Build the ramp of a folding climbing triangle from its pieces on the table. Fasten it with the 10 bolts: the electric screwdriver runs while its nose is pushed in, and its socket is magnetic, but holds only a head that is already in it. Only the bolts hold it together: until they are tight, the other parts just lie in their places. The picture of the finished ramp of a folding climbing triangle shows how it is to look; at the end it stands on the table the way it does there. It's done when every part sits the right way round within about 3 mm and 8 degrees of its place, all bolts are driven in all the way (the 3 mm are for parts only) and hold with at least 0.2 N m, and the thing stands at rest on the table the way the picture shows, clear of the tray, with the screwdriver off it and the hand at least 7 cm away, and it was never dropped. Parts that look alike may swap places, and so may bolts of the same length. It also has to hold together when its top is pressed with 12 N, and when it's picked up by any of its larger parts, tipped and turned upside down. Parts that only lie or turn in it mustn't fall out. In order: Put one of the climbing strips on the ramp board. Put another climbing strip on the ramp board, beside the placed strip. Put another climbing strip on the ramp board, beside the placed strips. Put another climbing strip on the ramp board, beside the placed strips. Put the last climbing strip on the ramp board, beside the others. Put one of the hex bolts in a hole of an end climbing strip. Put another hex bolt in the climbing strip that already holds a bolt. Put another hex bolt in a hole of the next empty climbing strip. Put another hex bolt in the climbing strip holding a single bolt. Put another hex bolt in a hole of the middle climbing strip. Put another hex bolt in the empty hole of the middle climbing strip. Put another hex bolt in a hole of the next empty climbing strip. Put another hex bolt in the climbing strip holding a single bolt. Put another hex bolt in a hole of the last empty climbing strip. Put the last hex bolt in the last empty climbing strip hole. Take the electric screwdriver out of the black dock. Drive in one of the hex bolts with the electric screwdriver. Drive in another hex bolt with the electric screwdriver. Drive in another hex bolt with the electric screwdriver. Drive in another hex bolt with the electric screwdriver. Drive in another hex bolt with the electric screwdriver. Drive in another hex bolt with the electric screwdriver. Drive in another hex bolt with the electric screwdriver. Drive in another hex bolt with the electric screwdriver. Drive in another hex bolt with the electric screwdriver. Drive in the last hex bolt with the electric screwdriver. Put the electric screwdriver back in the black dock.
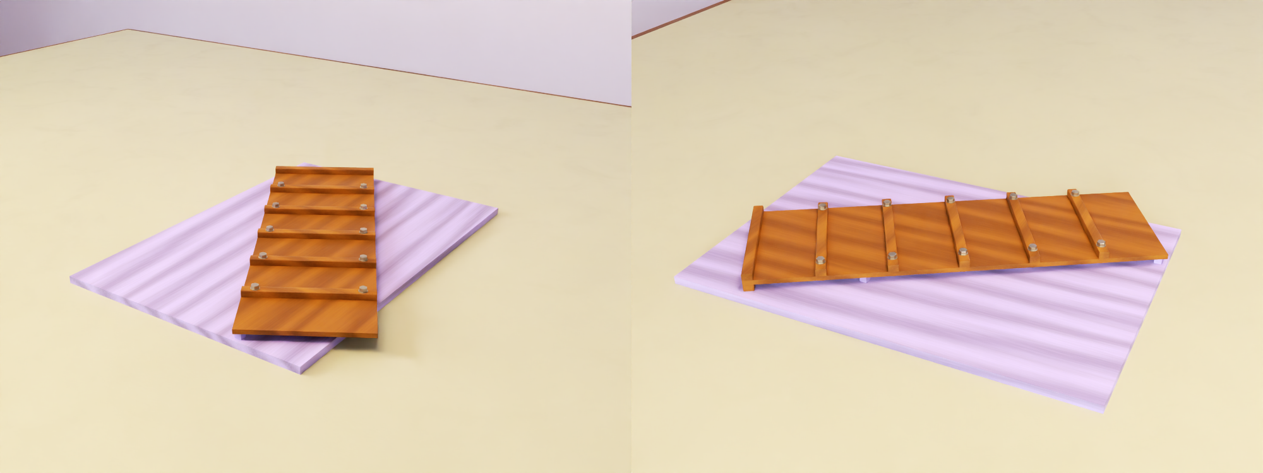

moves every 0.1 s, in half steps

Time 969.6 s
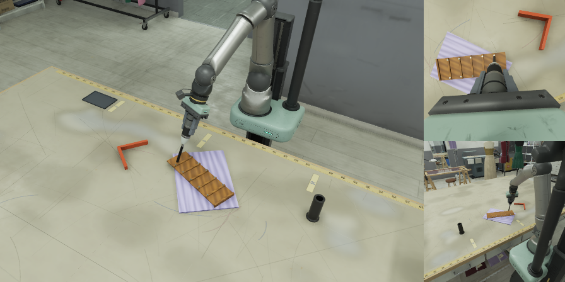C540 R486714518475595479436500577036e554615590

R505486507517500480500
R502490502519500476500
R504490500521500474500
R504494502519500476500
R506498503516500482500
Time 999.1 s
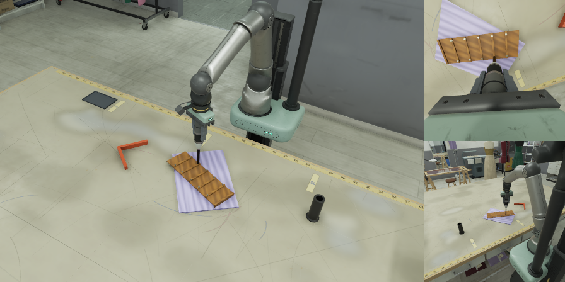C540 R497715512500600501436499577036e550620576

R500506500
R500506500
hold
R500506498
hold
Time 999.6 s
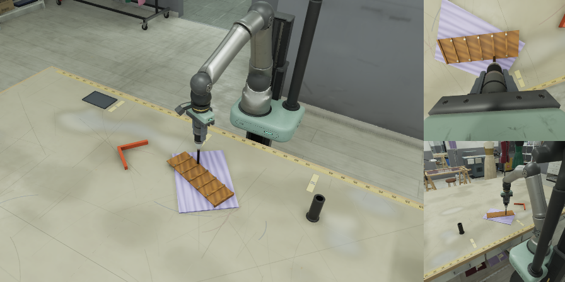C540 R497716512500600501436499577036e550620576

R500508498
hold
hold
hold
R500508500
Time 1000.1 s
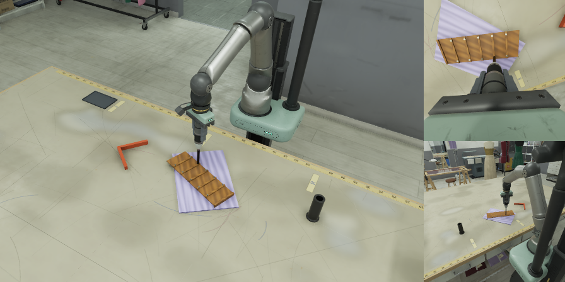C540 R497716512500600501436499577036e549620576

hold
hold
hold
hold
hold
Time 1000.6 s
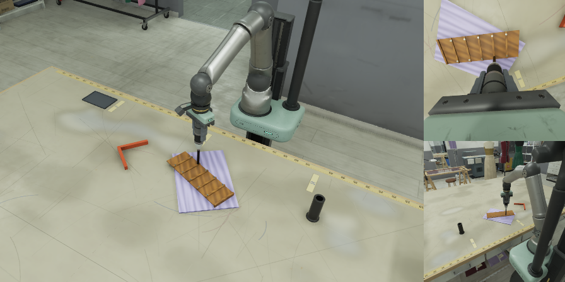C540 R497716512500600500436499577036e549620576

R500508500
hold
hold
hold
hold
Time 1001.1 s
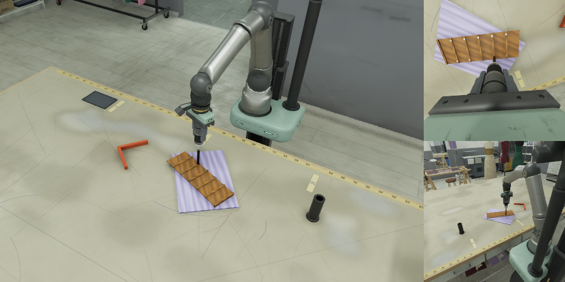C540 R497716512500600500436500577036e549620576

hold
hold
hold
hold
hold
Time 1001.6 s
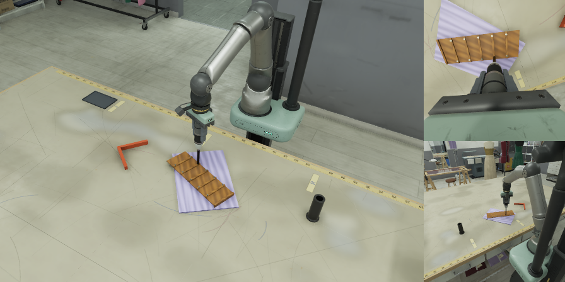C540 R497716512500600500436500577036e549620576

hold
hold
hold
hold
hold
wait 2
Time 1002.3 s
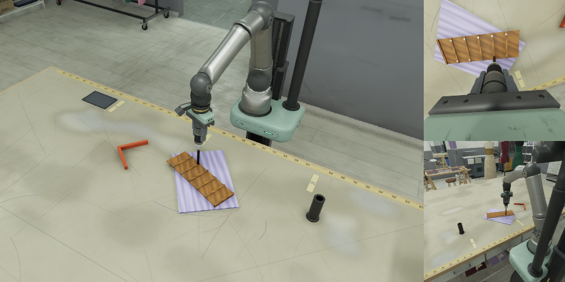C540 R497716512500600500436500577036e549620576

hold
hold
hold
hold
hold
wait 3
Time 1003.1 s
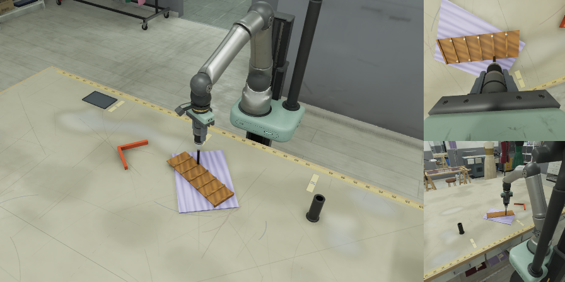C540 R497716512500600500436500577036e549620576

hold
hold
hold
hold
hold
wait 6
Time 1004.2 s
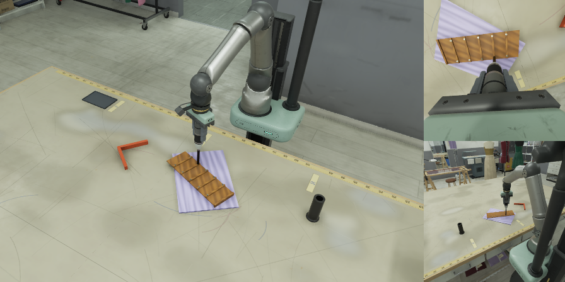C540 R497716512500600500436500577036e549620576

hold
hold
hold
hold
hold
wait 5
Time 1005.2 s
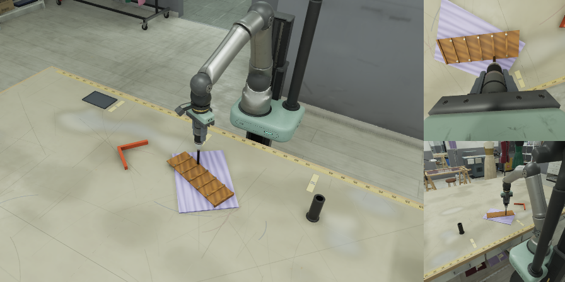C540 R497716512500600500436500577036e549620576

hold
hold
hold
hold
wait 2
R500504500
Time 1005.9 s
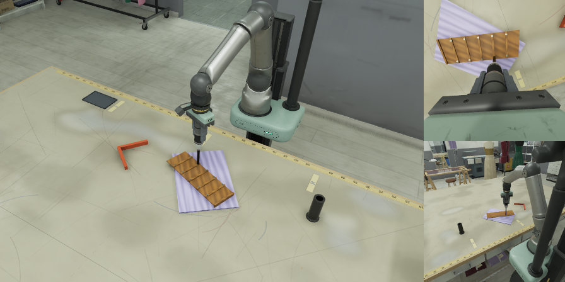C540 R497716512500600500436500577036e549620576

R500500500
R502498496502500502500
R507500491507500507500
R512502483511500509500
R515504480515500512500
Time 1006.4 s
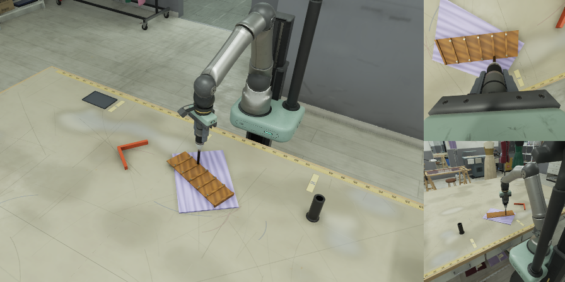C540 R499716510495600506436493576036e551621574

R519504478516500514500
R521506476518500516500
R521508476516500516500
R519510478516500516500
R516510482514500514500
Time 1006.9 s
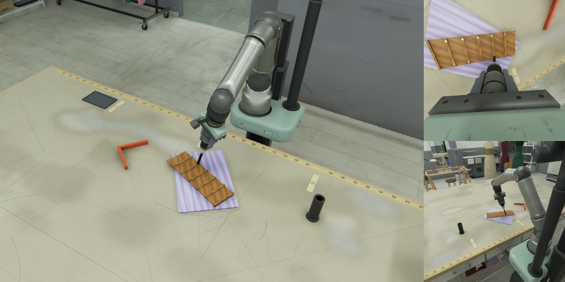C540 R504717504480595523439469573036e556626564

R512510485511500509500
R507506491505500505500
R502502496502500502500
R500498500
R500494500
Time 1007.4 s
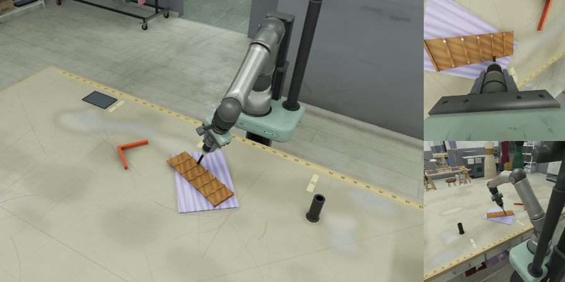C540 R506718502475592529441462571036e558628559

R500490500
R500486500
R500484500498500498500
R502482498493500493500
R500482502485500488500
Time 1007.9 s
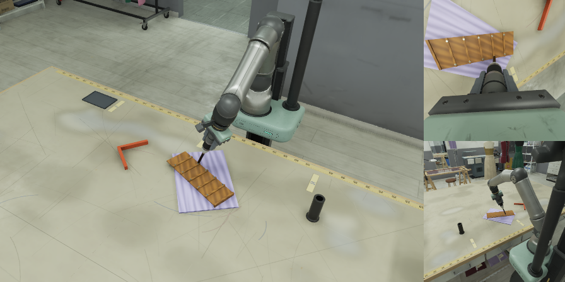C540 R506715501477594526440465572036e558627562

R495486507480500483500
R491490509478500481500
R491492511476500479500
R491492511478500481500
R493494509482500484500
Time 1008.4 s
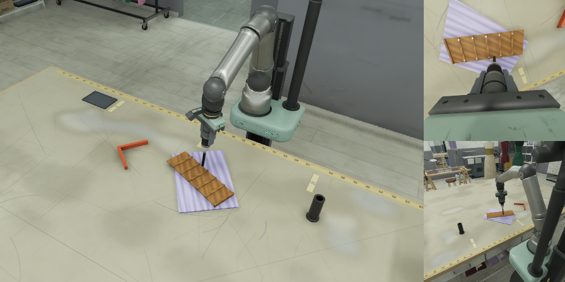C540 R504713504494600506436492577036e553622572

R498496504487500488500
hold
R500498500
R500500500500500500500
hold
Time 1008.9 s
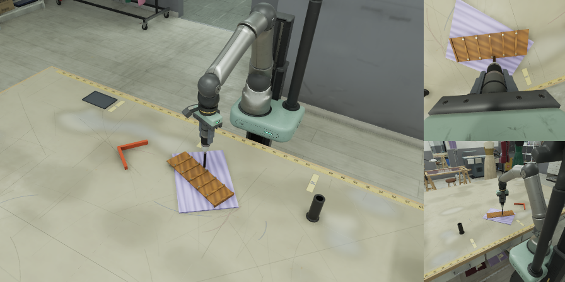C540 R504713504500600500436500577036e551621574

hold
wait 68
R502496498
R504498497
R507500495
R507500493
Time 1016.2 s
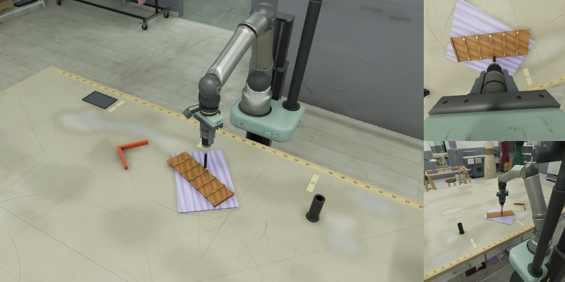C540 R505713504500600500436500577036e552621574

R507500493
R504500497
R502500498
R502500500
R500502500
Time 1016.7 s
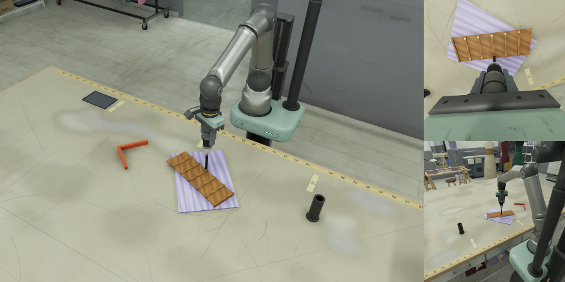C540 R506714503500600500436500577036e552621573

hold
R500500498
R500500498
R500502498
R500502498
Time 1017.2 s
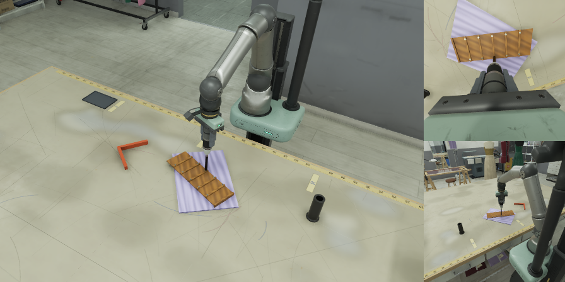C540 R506714502500600500436500577036e552621573

hold
hold
R500500500
hold
R500502500
hold
hold
R500504500
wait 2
R500504500
R500506500
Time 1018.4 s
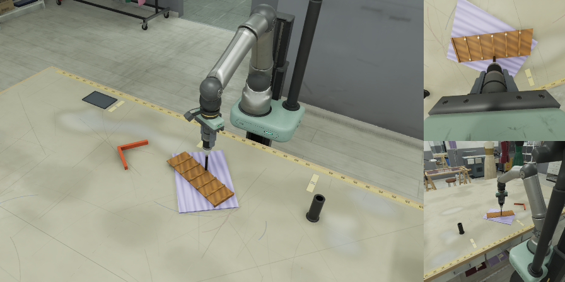C540 R506715502500600500436500577036e551622573

hold
hold
hold
hold
R498506500
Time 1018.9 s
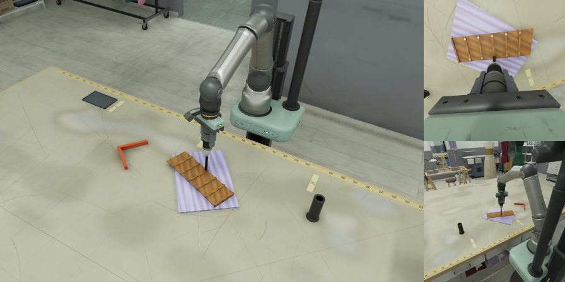C540 R506715502500600500436500577036e551622572

hold
hold
R500506500500500500500
hold
hold
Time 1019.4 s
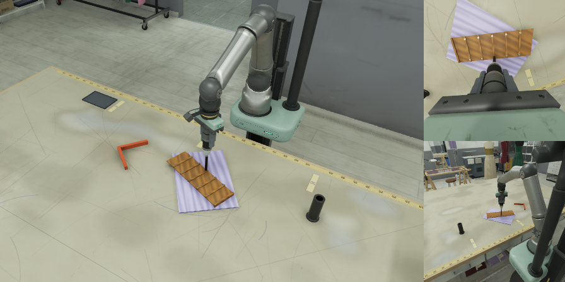C540 R505715502500600500436500577036e551622572

hold
R500506500
hold
R500506498
hold
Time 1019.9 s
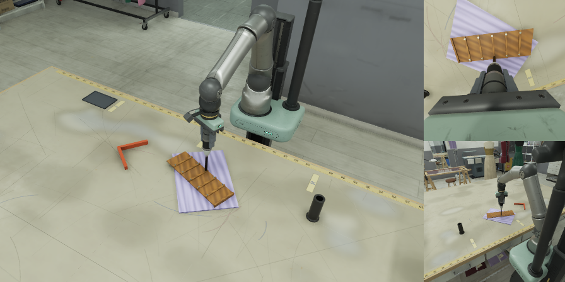C540 R505715502500600501436500577036e551622572

hold
hold
R502506500
hold
R500506500
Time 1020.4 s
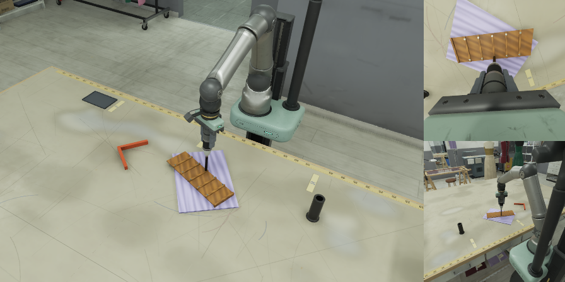C540 R506716502500600500436499577036e551622572

hold
hold
R500506500
hold
hold
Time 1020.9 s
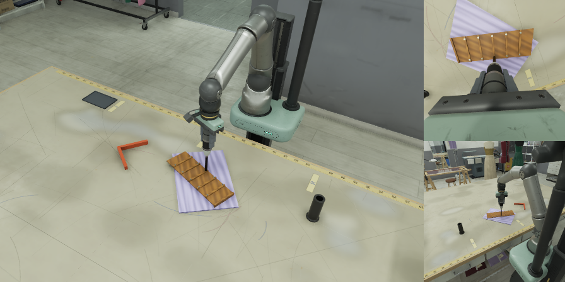C540 R505716502500600500436500577036e551622572

R502506500
hold
hold
hold
R502506500
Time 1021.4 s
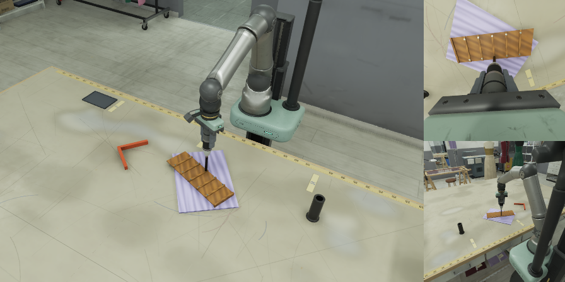C540 R505716502500600500436500577036e551622572

R502508500
hold
hold
hold
R500508500
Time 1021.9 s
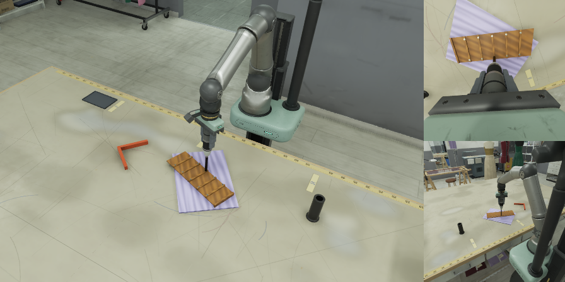C540 R506716502500600500436500577036e551622572

hold
hold
hold
hold
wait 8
R502504500
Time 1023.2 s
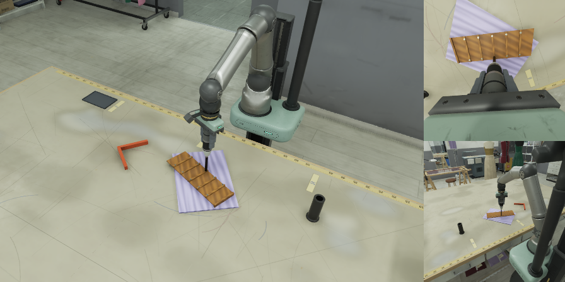C540 R505716502500600500436500577036e551622572

R502502500
R502500498500500500500
R507500495506500503500
R512502487509500507500
R516504484513500512500
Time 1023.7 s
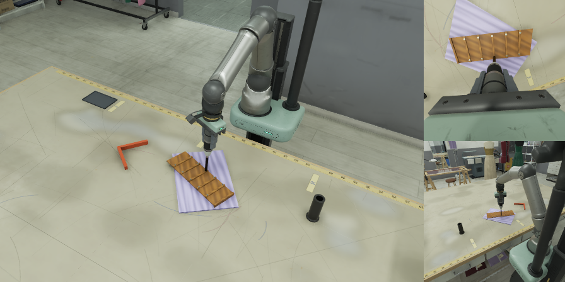C540 R507716501496600504436494576036e553623570

R517506480516500514500
R519510478518500514500
R519510476518500514500
R519510478518500514500
R517512480516500514500
